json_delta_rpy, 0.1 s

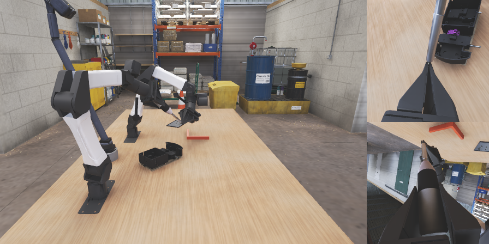R 264 17 260, 67 60 -44, -74 57 -36, 36. L 368 85 156, -10 -79 -60, -73 47 -50, 2. Camera 368 -1014 498, 0 96 -30, 100 -1 -1

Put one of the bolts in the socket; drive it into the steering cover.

{"right": {"position": {"x": 0.4, "y": -0.1, "z": 0.3}, "rotation": {"roll": 2.2, "pitch": 1.5, "yaw": -2.2}, "grip": 0.35}, "left": {"position": {"x": -0.5, "y": -0.3, "z": 0.8}, "rotation": {"roll": -0.2, "pitch": 0.2, "yaw": 0.0}, "grip": 0.00}}
